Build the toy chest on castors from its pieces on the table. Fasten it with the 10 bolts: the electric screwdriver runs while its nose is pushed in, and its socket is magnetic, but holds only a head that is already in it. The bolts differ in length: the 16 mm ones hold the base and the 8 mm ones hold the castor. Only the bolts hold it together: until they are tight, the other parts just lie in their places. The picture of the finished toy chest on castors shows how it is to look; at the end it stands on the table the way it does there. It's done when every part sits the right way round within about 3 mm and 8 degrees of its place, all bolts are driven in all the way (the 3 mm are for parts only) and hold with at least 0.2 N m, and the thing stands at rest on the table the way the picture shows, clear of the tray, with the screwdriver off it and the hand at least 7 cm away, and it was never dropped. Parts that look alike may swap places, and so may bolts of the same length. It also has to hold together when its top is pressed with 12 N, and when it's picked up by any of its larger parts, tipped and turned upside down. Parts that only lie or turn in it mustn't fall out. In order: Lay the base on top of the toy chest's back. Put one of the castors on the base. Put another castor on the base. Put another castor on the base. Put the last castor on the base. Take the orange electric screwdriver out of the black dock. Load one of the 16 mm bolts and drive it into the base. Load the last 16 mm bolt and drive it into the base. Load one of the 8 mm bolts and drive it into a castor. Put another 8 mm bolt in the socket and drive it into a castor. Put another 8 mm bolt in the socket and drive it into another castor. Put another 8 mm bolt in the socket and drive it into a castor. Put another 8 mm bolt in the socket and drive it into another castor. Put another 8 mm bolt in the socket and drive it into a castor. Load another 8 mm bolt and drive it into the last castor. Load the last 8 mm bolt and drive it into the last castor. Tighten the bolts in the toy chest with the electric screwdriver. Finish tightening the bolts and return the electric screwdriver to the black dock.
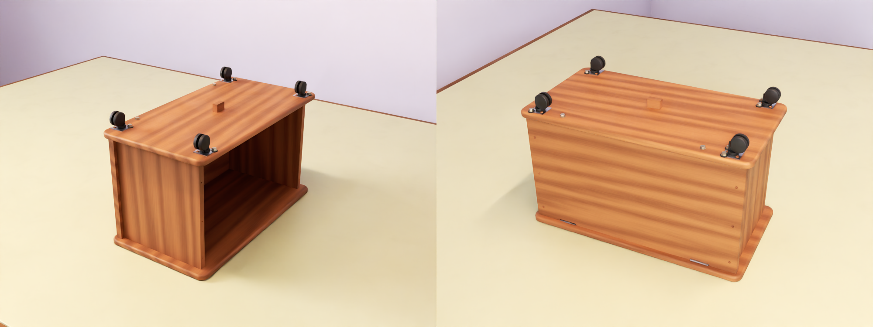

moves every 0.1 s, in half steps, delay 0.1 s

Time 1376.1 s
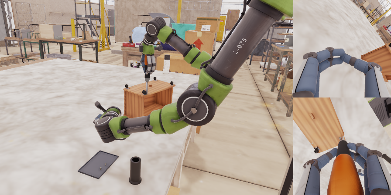C522 R504569520502600501551500414019t500483644i512520646m488517646e585552478 L454614470452542577559451564000t500505630i512496630m488495631e539558384

hold
hold
hold
hold
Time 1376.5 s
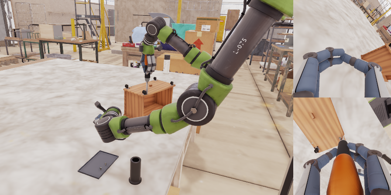C522 R504569520501600501551500414019t500483644i512520646m488517646e585552478 L454614470452542577559451564000t500505630i512496630m488495631e539558384

hold
hold
hold
hold
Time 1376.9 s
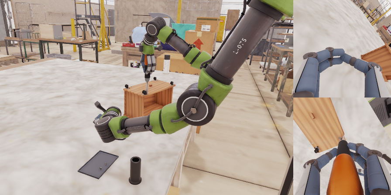C522 R504569520501600501551500414019t500483644i512520646m488517646e585552478 L454614470452542577559451564000t500505630i512496630m488495631e539558384

hold
R506514499
R504466499
R503422496
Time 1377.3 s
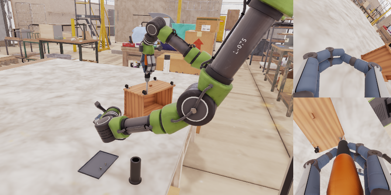C522 R504569520501600501551500414019t500483644i512521646m488517646e585552478 L454614470452542577559451564000t500505630i512496630m488495631e539558384

R499408496i500483494
R497420493
R502456492
hold
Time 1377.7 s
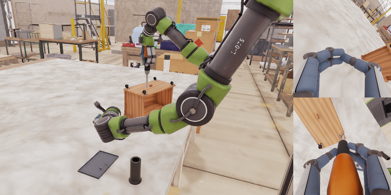C522 R504558520501600500550500414019t500483644i512521646m488517646e580549480 L453614470452542577559451564000t500505630i512496630m488495631e539559383

R502492498
L502500500
hold
hold
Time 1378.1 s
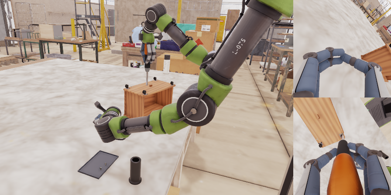C522 R504555520502600500551500414019t500483644i512521646m488517646e579548480 L454614470452542577559451564000t500505630i512496630m488495631e539558383

hold
hold
hold
hold
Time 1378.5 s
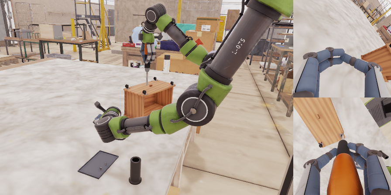C522 R504555520502600500550499414019t500483644i512521646m488517646e579548480 L454614470452542577559451564000t500505630i512496630m488495631e539558383

hold
hold
hold
hold
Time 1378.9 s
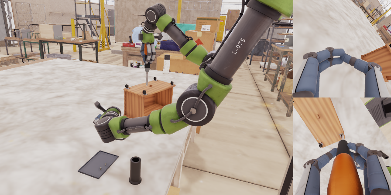C522 R504556520502600500550499414019t500483644i512521646m488517646e579548480 L454614470452542577559451564000t500505630i512496630m488495631e539558383

hold
hold
hold
hold
hold
hold
hold
hold
hold
hold
hold
hold
hold
hold
hold
hold
hold
hold
hold
hold
hold
hold
hold
hold
hold
hold
hold
hold
hold
hold
hold
hold
hold
hold
hold
hold
hold
hold
hold
hold
Rm500484494
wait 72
L503498496498500500500
R502490498 L505502487493500497500
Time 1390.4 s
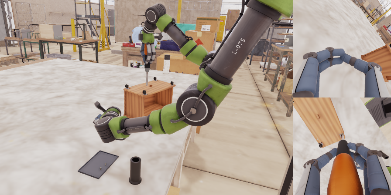C522 R504556520502600500550499414019t500483644i512521646m488517646e579548480 L454614470452542577559451564000t500505630i512496630m488495631e539558383

R499486494500500502500 L509508473483500493500t500500499
R488488479495500503500 L514516448465502483500t500502499i500498500m500499499
R473500458491502506500 L517524424448502474500t500504500i500496501m500497500
R458518433486504509500 L519528400433502467500t500510501i500490501m500491500
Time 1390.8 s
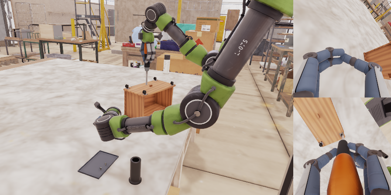C522 R503554519501600500550499414019t500483644i512521646m488517646e578548480 L455616466455551573558455568000t500505629i512496630m488495631e542560381

R449532415482506511500 L520532386426502463500t500505500i500495500m500495500
R443542405479506512500 L519532379420500462500t500509500i500491500m500490500
R443546405477506512500 L517534379418500460500t500504500i500496500m500496500
R445550408479508512500 L519536379416500459500t500508500i500492500m500492500
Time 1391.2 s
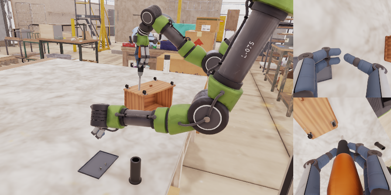C522 R494559506495599490548494413019t500483644i512521646m488517646e577547476 L458622448469583546552475581008t500513629i512488631m488488631e545561378

R445552406477508512500 L519540381418502460500
R443550407477508514500 L522544386418502460500
R439548405477506514500m500484493 L520546398426502463500
R436550402479506514500 L516548426446502473500
